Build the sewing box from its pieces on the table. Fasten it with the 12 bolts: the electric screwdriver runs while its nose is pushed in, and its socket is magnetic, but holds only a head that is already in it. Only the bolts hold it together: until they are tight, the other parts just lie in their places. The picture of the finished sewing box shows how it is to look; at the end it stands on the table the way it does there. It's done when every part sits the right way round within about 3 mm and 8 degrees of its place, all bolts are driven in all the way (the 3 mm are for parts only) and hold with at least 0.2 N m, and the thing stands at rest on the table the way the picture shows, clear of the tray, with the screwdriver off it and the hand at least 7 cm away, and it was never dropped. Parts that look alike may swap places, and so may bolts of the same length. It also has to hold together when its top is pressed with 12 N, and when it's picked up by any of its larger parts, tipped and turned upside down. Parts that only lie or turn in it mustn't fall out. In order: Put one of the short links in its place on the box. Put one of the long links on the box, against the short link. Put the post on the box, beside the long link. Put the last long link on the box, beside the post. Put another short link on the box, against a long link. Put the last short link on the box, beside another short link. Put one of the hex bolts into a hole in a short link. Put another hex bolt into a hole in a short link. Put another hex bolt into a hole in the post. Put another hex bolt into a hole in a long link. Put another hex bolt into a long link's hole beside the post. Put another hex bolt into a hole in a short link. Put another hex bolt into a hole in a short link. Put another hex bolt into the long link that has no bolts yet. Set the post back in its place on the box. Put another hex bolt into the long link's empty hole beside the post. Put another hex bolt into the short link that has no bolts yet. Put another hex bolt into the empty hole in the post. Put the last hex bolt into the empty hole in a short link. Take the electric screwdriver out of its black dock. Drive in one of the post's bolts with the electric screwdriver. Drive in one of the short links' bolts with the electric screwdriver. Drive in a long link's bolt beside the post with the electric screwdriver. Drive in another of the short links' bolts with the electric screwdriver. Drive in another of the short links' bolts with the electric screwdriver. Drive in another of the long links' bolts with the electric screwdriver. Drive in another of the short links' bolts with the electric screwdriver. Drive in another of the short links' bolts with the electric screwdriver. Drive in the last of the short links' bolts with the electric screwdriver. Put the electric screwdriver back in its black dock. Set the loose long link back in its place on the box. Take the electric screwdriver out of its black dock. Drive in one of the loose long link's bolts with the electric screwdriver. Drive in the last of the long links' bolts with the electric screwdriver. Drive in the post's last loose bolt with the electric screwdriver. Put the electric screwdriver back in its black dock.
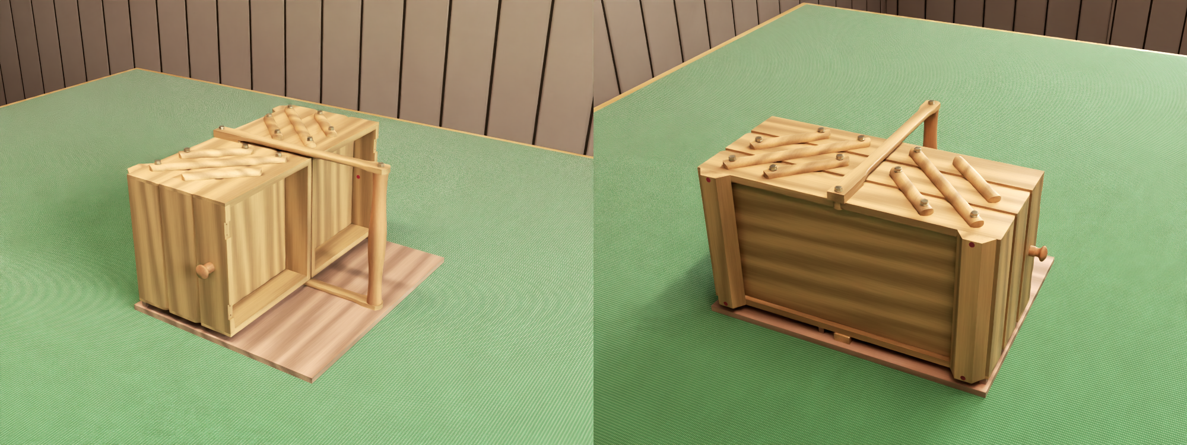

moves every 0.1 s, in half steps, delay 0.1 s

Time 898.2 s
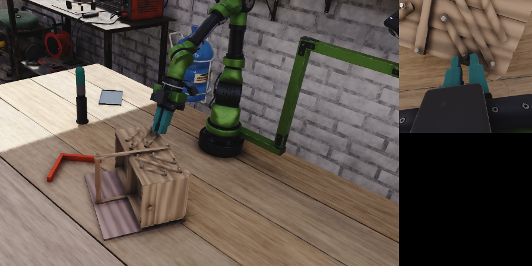C529 R485634487481593470422505563014e539545559

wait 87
R500492500
R498476501
R487464510500506500540
R469460528499518503540
R453464544497528503540
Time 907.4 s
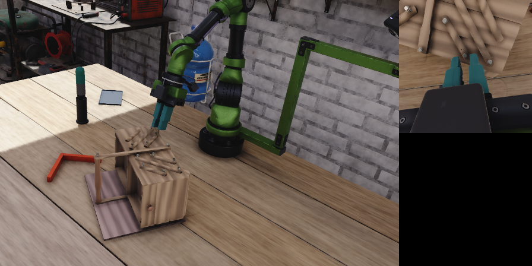C529 R484630488480593470423505564014e540545561

R445470553495534506540
R443480558495536506540
R441484558498536507528
R438488557498536507500
R436492556498536507500
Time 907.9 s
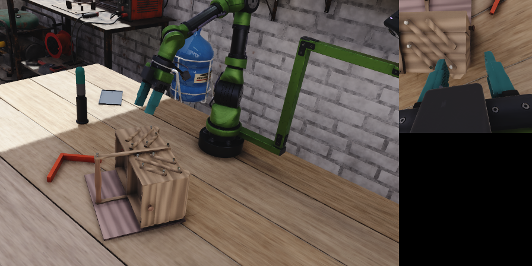C529 R470623502468591475446504584061e544546565

R436496558498536507500
R439498559499536509500
R439498559500538508500
R437500559500538506500
R437500559500536508500
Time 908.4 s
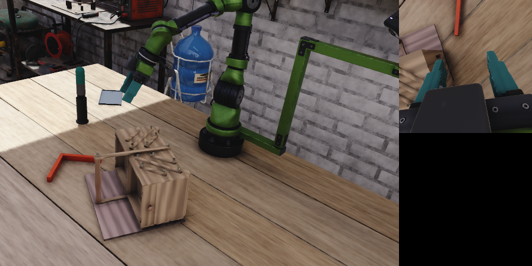C529 R453621517455588486476503597062e544545559

R439500561500536508500
R439500561500536508500
R441498558502536508500
R441496558502536508500
R442496562502536508500
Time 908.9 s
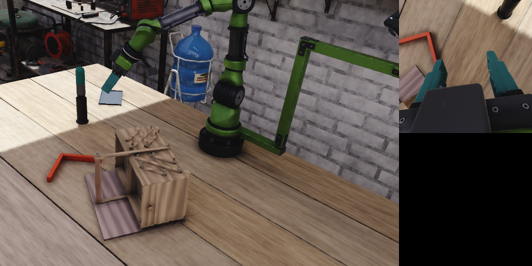C529 R437621533448585503510502599062e537544549

R442496564502536508500
R445498565504536507500
R446498563504536507500e448514447
R448500560504534507500
R452500553504532505500
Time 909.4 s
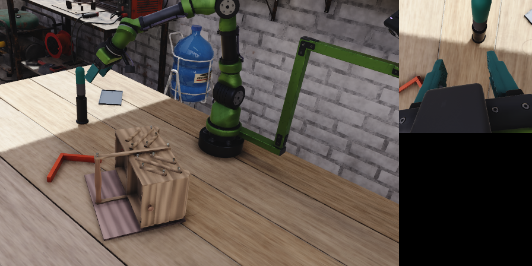C529 R422621550447582523542501591062e525546536

R460498548504528505500
R471498534501520504500
R479498521501512504500
R487500512503508501500
hold
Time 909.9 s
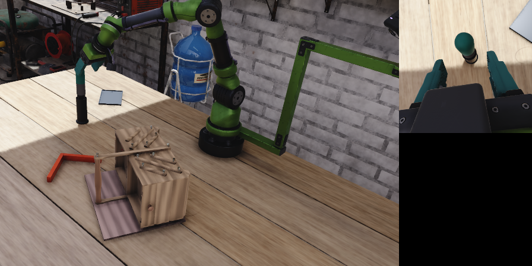C529 R412621561451579536561501579062e513551528

hold
R500500500
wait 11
R498500501500500500488
R492512507
R485526513
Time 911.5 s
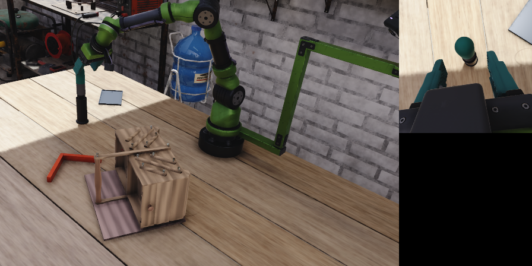C529 R411621562452579538562501578059e512552527

R477538520
R472544523
R473542521
R478532517
R481528514
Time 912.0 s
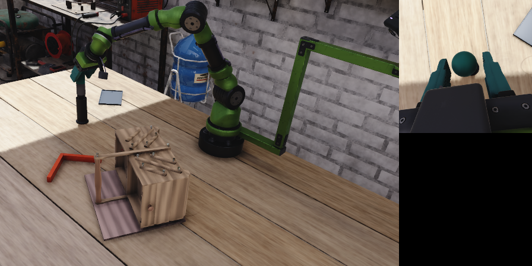C529 R405631567452579538562501578050e503556527

R483530514
R485526511
R488522508
R493512504
hold
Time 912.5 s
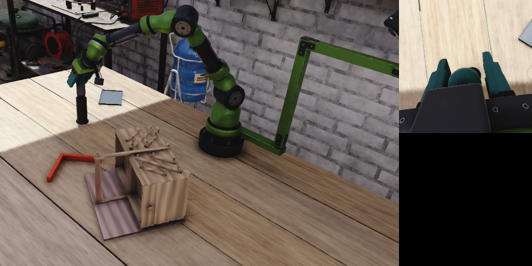C529 R401638570452579538562501578050e497560528

R500500500
R500500500498500501460
R501500502498500501460
R501500502500500500460
hold
R499500498500500500460
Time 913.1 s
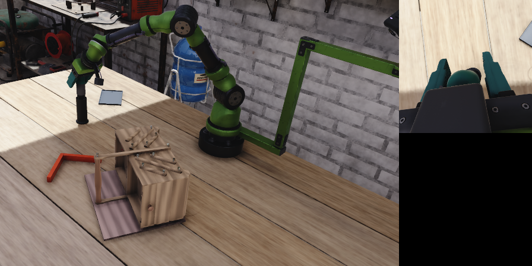C529 R401638570452579537562501578047e496560528

R499500498500500500490
R499500498500500500490
R499500498500500500490
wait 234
R500498500
R500486500
R500468500
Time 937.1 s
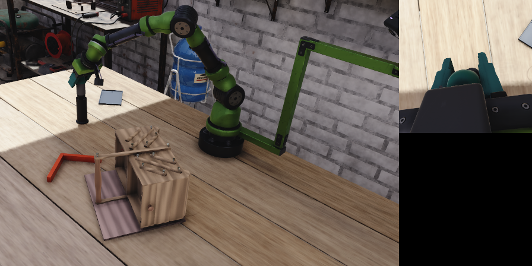C529 R401638570452579538562500578037e496561528

R498438501
R498418501
R500416500
R503428501
R503442501
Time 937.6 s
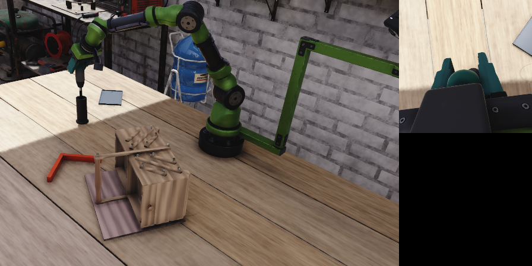C529 R400622570452579537562501578037e501557530

R500452500
R502462493500496500500
R508468485500492500500
R522470462500484500500
R533472439500476500500
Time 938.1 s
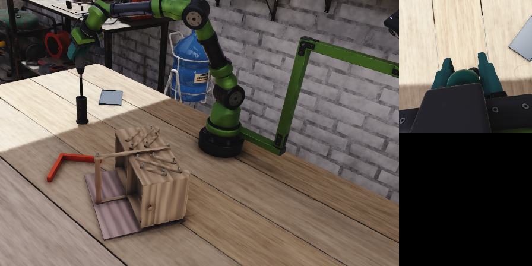C529 R401610569451579536560501580037e505554532

R543468422500468500500
R546464412500464500500
R549462409500462500500
R549462409500462500500
R549464409499462498500
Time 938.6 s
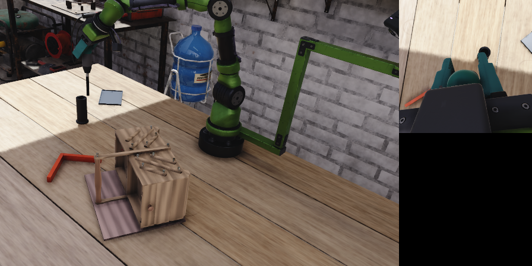C529 R413602548442579521535501594037e523546537

R549466409499462498500
R551468409498460501500
R553472408498460501500
R555476407499462498500
R557478407499462498500
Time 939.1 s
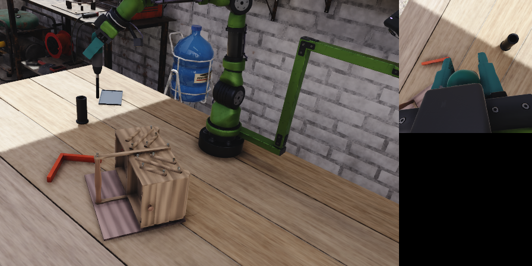C529 R426593524438578498499501600037e536544547

R557482407500462500500
R555486407500462500500
R554490406500462500500
R557492407500462500500
R561496408500462500500
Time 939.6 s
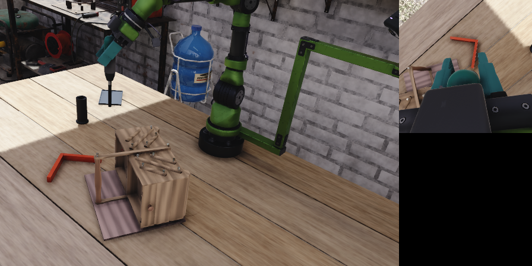C529 R441589499443579477465501594037e541544552

R561496408499462498500
R561496408499462498500
R558498411500462500500
R550500417500466500500
R543502428500470500500
